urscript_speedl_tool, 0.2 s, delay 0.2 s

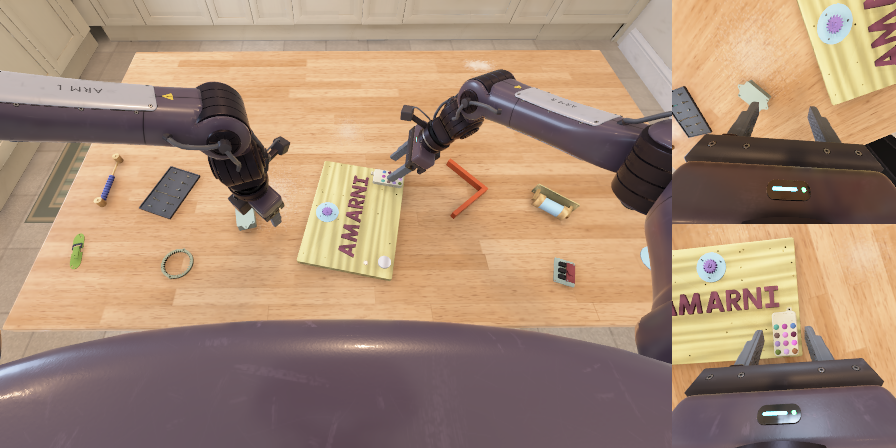R 150 617 491, -49 87 10, 20 0 98, 58. L -157 563 332, -4 98 17, 73 15 -66, 71. Base. Head 0 62. Camera 690, 0 89 47, 100 0 0

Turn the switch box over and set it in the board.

speedl(in_tool([0.002, -0.002, 0.001, 0.00, 0.00, 0.00]), a=5) # right
rq_move(120) # right
speedl(in_tool([-0.024, -0.105, 0.102, 0.06, 0.08, -1.36]), a=5) # left
rq_move(104) # left
set_base([0.000, 0.000, 0.00])
set_head([0.00, 0.00])
